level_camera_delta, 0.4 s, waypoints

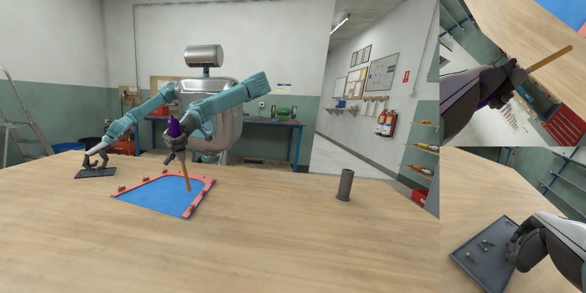R -548 349 855, 13 96 -25, -86 -2 -51, 0, tips 18 37 106, 18 57 108, 7 43 74. L -96 135 502, 32 24 -92, 93 -25 26, 0, tips 65 -96 79, 21 -30 75, 5 -27 62. Base. Camera 353, 1 24 97, 100 -4 0

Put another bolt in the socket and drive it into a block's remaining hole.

R500508501500500500500t500499500i500500500m500500500 L500499500501500500501t499501501i500500492m500495495
